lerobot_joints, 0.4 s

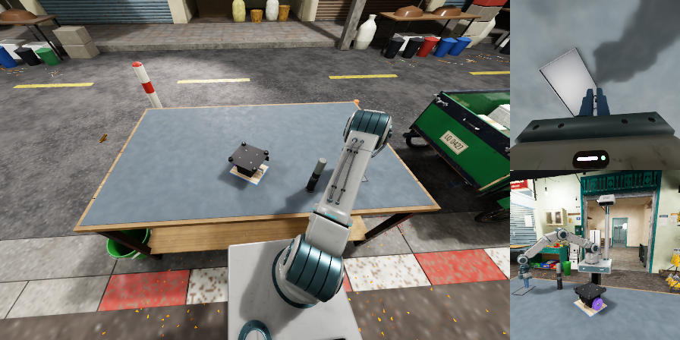R joints 34 60 -12 68 10 53 -26, 546 -421 51, -3 -1 -100, 35 94 -2, 6. Torso joints 512. Base. Camera -1 142 758, 62 -6 -78, -10 -99 0
{"j1.pos": 34.1, "j2.pos": 60.5, "j3.pos": -11.6, "j4.pos": 68.3, "j5.pos": 10.5, "j6.pos": 52.9, "j7.pos": -26.0, "grip.pos": 5, "t1.pos": 512.4, "forward.pos": 0.0, "left.pos": 0.0, "turn_left.pos": 0.0}

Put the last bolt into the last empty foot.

{"j1.pos": 23.0, "j2.pos": 54.6, "j3.pos": -12.9, "j4.pos": 77.4, "j5.pos": 0.5, "j6.pos": 57.1, "j7.pos": -30.4, "grip.pos": 0, "t1.pos": 512.4, "forward.pos": 0.0, "left.pos": 0.0, "turn_left.pos": 0.0}
